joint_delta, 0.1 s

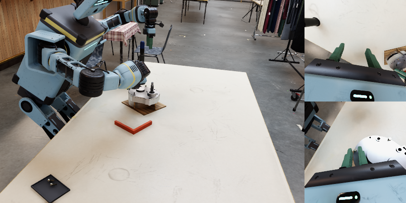R joints 113 37 -91 105 -56 64 -68, 411 -35 864, -41 58 -70, 82 58 -1, 18. L joints 153 72 -103 114 -74 102 67, 429 380 999, 0 0 -100, 42 -91 0, 64. Torso joints 345. Base. Camera 761 -1359 1446, -15 89 -44, 98 19 5

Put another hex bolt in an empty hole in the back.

R516502513506512514515500
